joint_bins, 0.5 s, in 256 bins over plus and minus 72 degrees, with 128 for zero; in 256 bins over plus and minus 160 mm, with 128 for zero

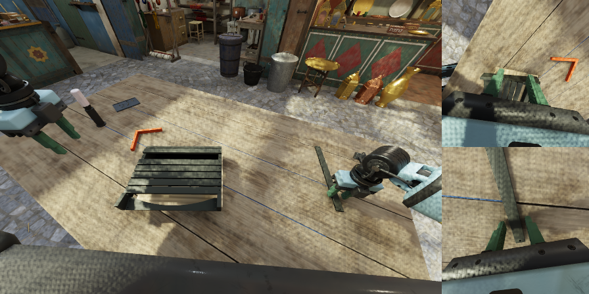R joints 71 68 -59 105 -108 82 -141, 448 -408 22, 0 0 -100, -11 -99 0, 40. L joints 138 78 -98 108 -82 100 -55, 433 439 257, 0 0 -100, 100 6 0, 46. Torso joints 404. Base. Head 4 49. Camera 192 6 547, 66 5 -75, 7 -100 0

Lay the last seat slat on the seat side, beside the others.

134 123 134 122 130 139 165 106 128 128 128 128 128 128 128 106 128 128 128 128 128 128
